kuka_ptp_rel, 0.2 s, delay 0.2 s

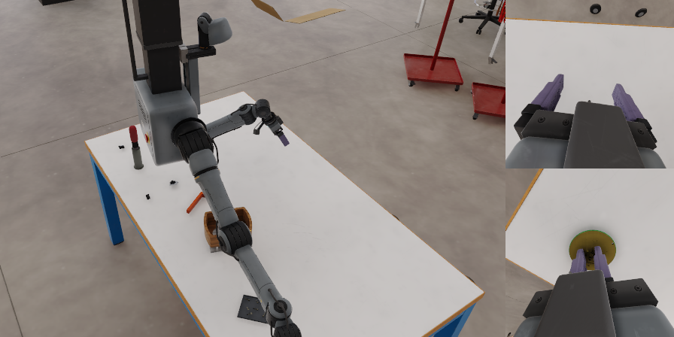R joints 10 49 78 33 13 -83 105, 114 -873 786, 0 0 -100, 34 94 0, 19. L joints 12 -2 -6 103 -13 -85 19, 579 165 885, 49 -8 -87, -2 -100 8, 94. Torso joints 422. Base. Camera -298 -1534 2277, 30 71 -64, 93 -37 3

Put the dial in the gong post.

R: PTP_REL {A1 -0.08, A2 -0.18, A3 -0.07, A4 0.72, A5 0.17, A6 -0.55, A7 -0.11}
R: GRIP(0.0)
